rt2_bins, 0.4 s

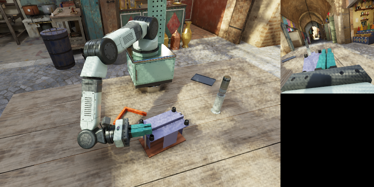R 505 -172 163, 25 96 15, 97 -25 -1, 6. Camera 873 -291 618, -77 20 -60, 27 96 -3

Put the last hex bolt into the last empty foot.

0 133 128 125 128 128 128 255
